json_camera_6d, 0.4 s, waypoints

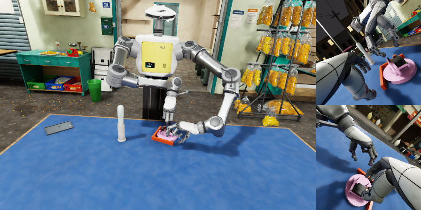R 75 99 1037, -3 90 43, -29 40 -87, 39, tips 14 23 134, 26 78 136, 7 78 135, -11 44 71. L 90 177 946, -53 71 46, 82 56 7, 60, tips 12 -13 134, 26 -89 136, 7 -88 136, -11 -43 71. Base. Camera 628, 5 -90 -43
{"right": {"position": [0.075, 0.099, 1.037], "rotation": [0.955, 0.156, -0.253, -0.295, 0.401, -0.867], "gripper": 0.039, "thumb": [0.014, 0.023, 0.134], "index": [0.026, 0.078, 0.136], "middle": [0.007, 0.078, 0.135], "ring": [-0.011, 0.044, 0.071]}, "left": {"position": [0.090, 0.177, 0.946], "rotation": [0.205, -0.413, 0.887, 0.822, 0.565, 0.073], "gripper": 0.060, "thumb": [0.012, -0.013, 0.134], "index": [0.026, -0.089, 0.136], "middle": [0.007, -0.088, 0.136], "ring": [-0.011, -0.043, 0.071]}, "base": [0.000, 0.000, 0.000]}

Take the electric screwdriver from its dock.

{"right": {"position": [0.075, 0.097, 1.036], "rotation": [0.955, 0.159, -0.251, -0.295, 0.402, -0.867], "gripper": 0.041, "thumb": [0.014, 0.022, 0.134], "index": [0.026, 0.081, 0.136], "middle": [0.006, 0.077, 0.134], "ring": [-0.011, 0.044, 0.071]}, "left": {"position": [0.090, 0.177, 0.945], "rotation": [0.205, -0.413, 0.887, 0.822, 0.564, 0.073], "gripper": 0.060, "thumb": [0.013, -0.013, 0.134], "index": [0.026, -0.089, 0.136], "middle": [0.007, -0.089, 0.136], "ring": [-0.011, -0.043, 0.071]}, "base": [0.000, 0.000, 0.000]}
